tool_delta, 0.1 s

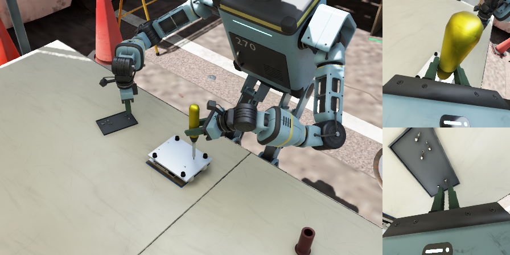R -254 1094 1333, 0 100 0, -22 0 97, 11. L 4 949 1053, -80 51 32, 36 0 93, 35. Base. Camera 1136, 0 67 74, 100 0 0

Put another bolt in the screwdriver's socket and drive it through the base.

R500500500 L497500502500499501490
